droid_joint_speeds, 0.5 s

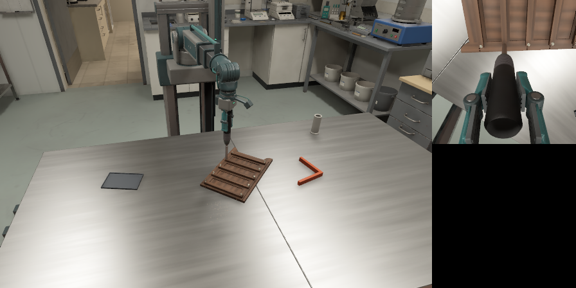R joints -5 90 59 59 0 -90 -42, 626 51 191, 0 0 -100, 73 -68 0, 31. Torso joints 689. Base. Camera 1616 -243 773, -81 20 -55, 24 97 0

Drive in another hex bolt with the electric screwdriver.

[0.04, 0.02, 0.012, 0.012, 0.06, -0.08, -0.04, 1.00, 0.000, 0.000, 0.000, 0.000]
